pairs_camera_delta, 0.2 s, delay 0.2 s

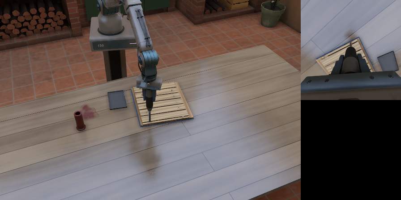R -4 -9 1386, 1 75 66, -98 -12 15, 34. Base. Camera 1097, 0 -75 -66

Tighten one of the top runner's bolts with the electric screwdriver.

position x=+0 y=+6 z=+5 rotation rx=+0.4 ry=-0.2 rz=+0.3 grip=-10
